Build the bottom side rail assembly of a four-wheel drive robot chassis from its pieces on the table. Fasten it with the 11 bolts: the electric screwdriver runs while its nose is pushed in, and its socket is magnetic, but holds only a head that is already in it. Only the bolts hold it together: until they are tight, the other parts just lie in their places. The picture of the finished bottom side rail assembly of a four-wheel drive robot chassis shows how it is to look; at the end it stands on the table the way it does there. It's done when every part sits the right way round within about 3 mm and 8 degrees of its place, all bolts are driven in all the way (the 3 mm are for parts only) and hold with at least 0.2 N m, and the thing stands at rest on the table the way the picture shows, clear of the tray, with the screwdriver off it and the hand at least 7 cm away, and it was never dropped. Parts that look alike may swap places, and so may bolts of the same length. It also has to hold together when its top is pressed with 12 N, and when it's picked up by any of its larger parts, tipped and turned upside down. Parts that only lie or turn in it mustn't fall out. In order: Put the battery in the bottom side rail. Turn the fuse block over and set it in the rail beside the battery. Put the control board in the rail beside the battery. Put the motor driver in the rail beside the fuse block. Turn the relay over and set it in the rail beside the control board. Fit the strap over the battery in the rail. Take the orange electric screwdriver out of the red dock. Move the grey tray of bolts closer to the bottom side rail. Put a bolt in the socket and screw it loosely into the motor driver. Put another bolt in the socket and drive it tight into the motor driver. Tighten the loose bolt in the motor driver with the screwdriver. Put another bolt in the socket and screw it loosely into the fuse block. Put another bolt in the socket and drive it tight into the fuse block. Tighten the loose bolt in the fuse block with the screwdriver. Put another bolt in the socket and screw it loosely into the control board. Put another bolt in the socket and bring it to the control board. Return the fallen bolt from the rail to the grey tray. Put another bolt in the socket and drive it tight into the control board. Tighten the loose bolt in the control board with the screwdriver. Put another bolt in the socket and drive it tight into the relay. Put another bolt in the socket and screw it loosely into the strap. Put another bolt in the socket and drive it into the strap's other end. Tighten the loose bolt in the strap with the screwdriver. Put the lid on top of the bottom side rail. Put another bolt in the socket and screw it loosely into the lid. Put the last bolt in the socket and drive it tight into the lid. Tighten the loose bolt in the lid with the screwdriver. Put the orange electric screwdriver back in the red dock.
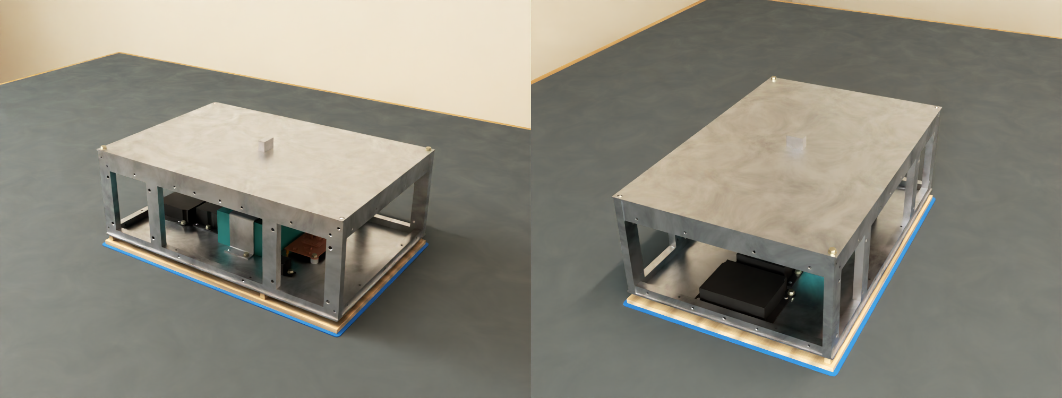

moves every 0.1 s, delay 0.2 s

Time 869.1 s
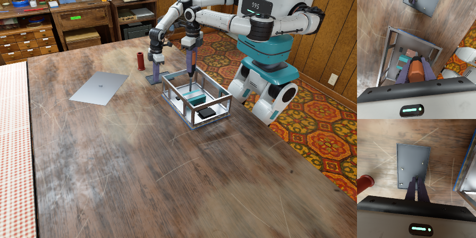C540 R465687562492600498541502409008e507599625 L513650526500600499552501586034e573582480

hold
hold
hold
hold
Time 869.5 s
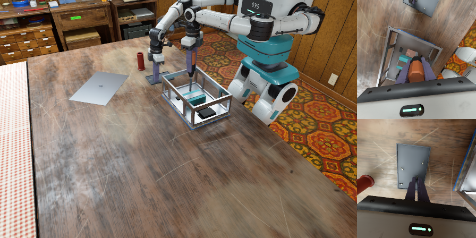C540 R465687562492600498541502409008e507599625 L513650526500600499552501586034e573582480

hold
hold
hold
hold
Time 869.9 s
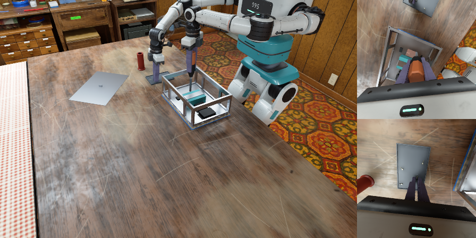C540 R465687562492600498541502409008e507599625 L513650526500600499552501586034e573582480

hold
hold
hold
hold
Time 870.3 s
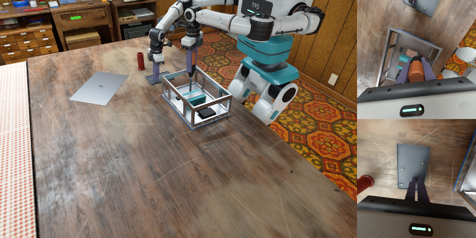C540 R465687562492600498541502409008e507599625 L513650526500600499552501586034e573582480

hold
hold
hold
hold
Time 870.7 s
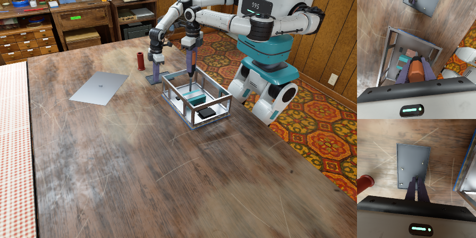C540 R465687562492600498541502409008e507599625 L513650526500600499552501586034e573582480

hold
hold
hold
hold
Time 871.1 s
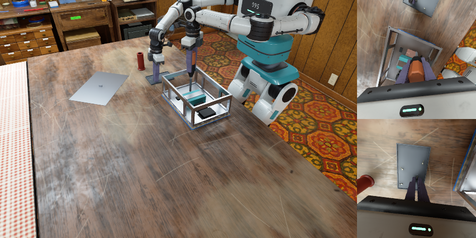C540 R465687562492600498541502409008e507599625 L513650526500600499552501586034e573582480

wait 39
L499500500
hold
hold
hold
hold
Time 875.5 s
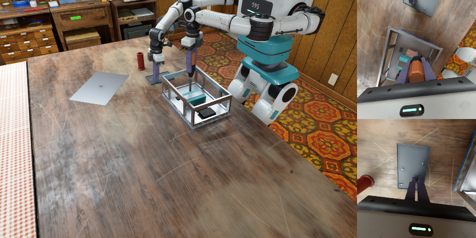C540 R465687562492600498541502409008e507599625 L513650526500600499552501586034e573582480

L500500499
hold
hold
hold
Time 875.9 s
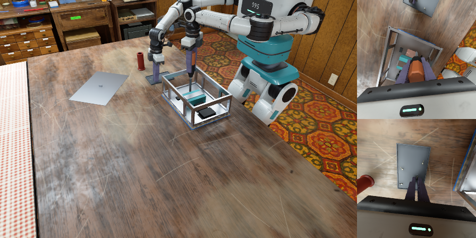C540 R465687562492600498541502409008e507599625 L513650526500600499552501586034e573582480

L500500500
hold
hold
hold
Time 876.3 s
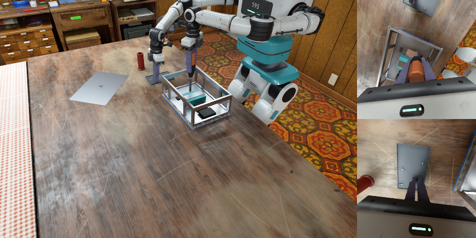C540 R465687562492600498541502409008e507599625 L513650526500600499552501586034e573582480

hold
hold
hold
hold
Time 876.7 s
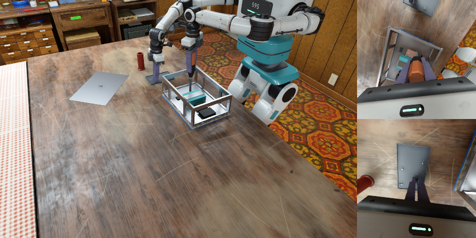C540 R465687562492600498541502409008e507599625 L513650526500600499552501586034e573582480

hold
hold
hold
hold
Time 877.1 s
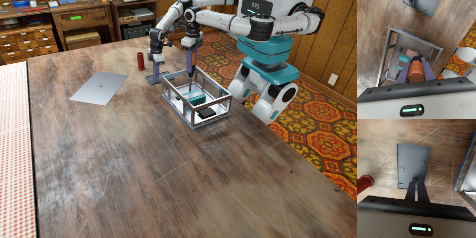C540 R465687562492600498541502409008e507599625 L513650526500600499552501586034e573582480

hold
L500502500
L500503500
L500504500
L500504500
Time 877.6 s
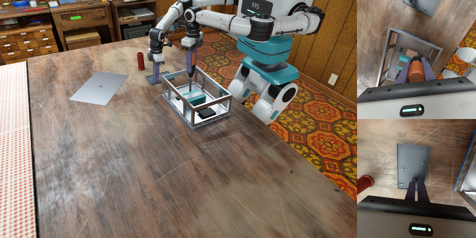C540 R465687562492600498541502409008e507599625 L513650526500600499552501586034e573582480

L500505500
hold
hold
hold
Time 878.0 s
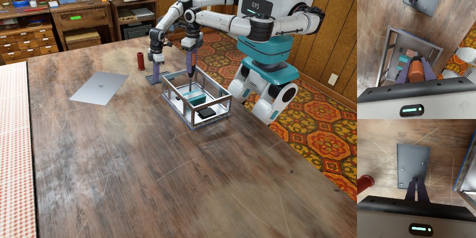C540 R465687562492600498541502409008e507599625 L513651526500600499552501586034e573582480

hold
hold
hold
L500505500
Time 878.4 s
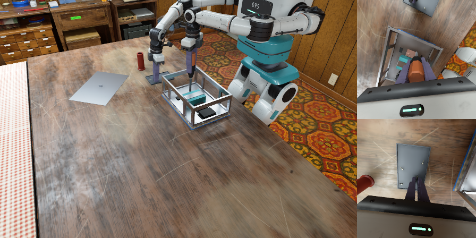C540 R465687562492600498541502409008e507599625 L513651526500600499552501586034e573582480

R500501500500500500493
hold
L500505500
hold
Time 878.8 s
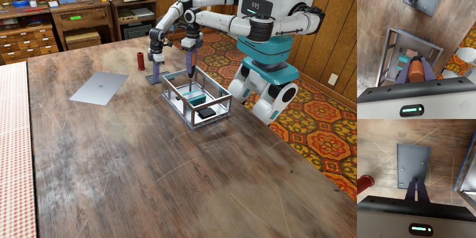C540 R465687562492600498541502409008e507599625 L513651526500600499552501586034e573582480

hold
L500505500
hold
L500505500
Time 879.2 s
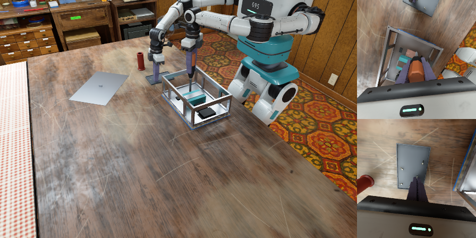C540 R465687562492600498541502409002e507599625 L513652526500600499552501586034e573582480

L500505500
L500506500
hold
hold
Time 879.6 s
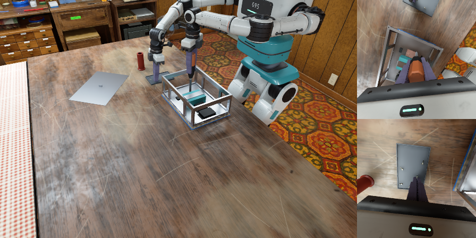C540 R465687562492600498541502409002e507599625 L513652526500600499552501586034e573583480

hold
hold
hold
L500506500
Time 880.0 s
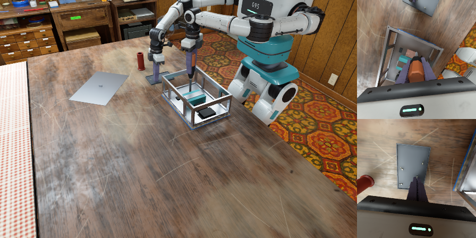C540 R465687562492600498541502409002e507599625 L513652526500600499552501586034e573583480

hold
hold
hold
hold
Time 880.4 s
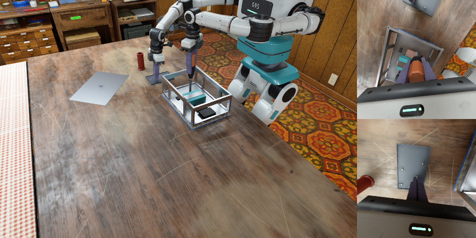C540 R465687562492600498541502409002e507599625 L513652526500600499552501586034e573583480

L500506500
hold
hold
hold
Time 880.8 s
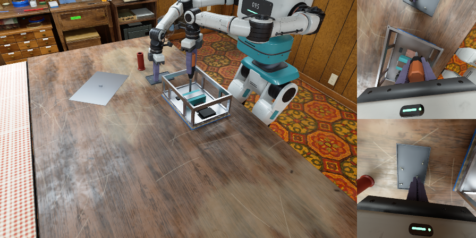C540 R465687562492600498541502409002e507599625 L513652526500600499551501586034e573583480

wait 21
R500499500 L500505500
R500494500 L500503500
R500485500499501500500 L500499500
R500477500498502499500 L500497500
R502475501495510497500 L500495500
